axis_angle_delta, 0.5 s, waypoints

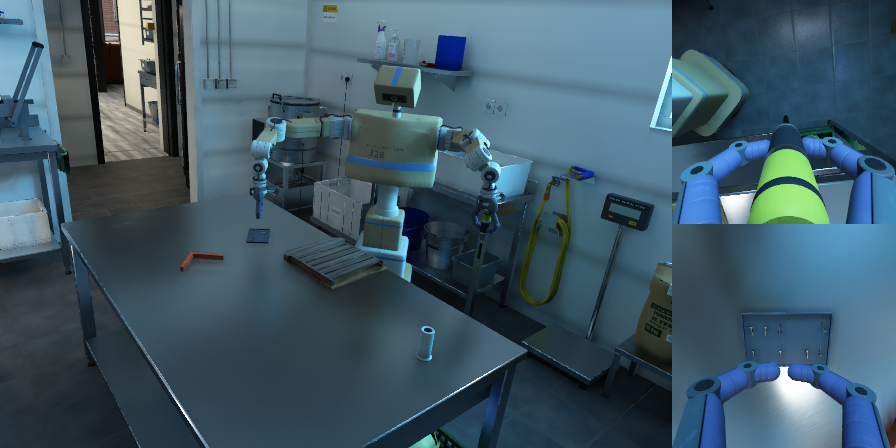R 392 -522 89, 0 1 -100, 97 23 0, 6, tips 0 -12 130, 0 11 130. L 493 416 210, -9 7 -99, 72 69 -2, 24, tips 0 22 130, 0 -19 130. Base. Camera 2334 174 894, -91 -17 -37, -20 98 7

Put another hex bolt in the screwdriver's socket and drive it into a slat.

right position: 0.3 -2.9 -5.3; rotation: 0.15 0.18 -0.97 1.0; gripper: 0.6; thumb: 0.0 0.0 0.0; index: 0.0 0.0 0.0
left position: -1.7 -10.1 0.2; rotation: -0.79 -0.13 -0.60 11.3; gripper: 1.0; thumb: 0.0 -1.9 -1.0; index: 0.0 2.9 -2.3
base: 0.0 0.0 0.0
